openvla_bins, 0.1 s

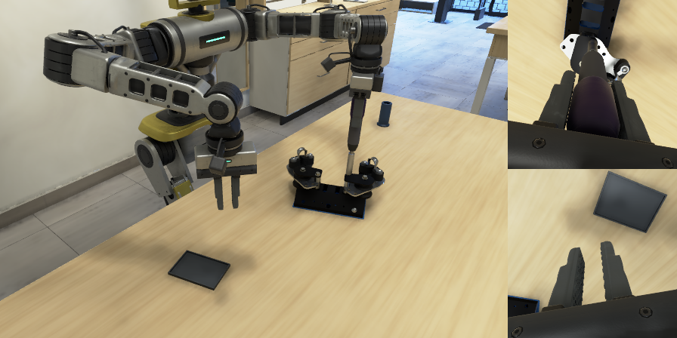R -52 65 784, 0 86 51, -99 9 -13, 18. L 253 -123 960, 0 86 51, 32 -49 81, 35. Base. Camera 638, 0 -86 -51

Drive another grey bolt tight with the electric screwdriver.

128 128 128 128 128 128 43 128 129 129 128 128 128 57 128 128 128
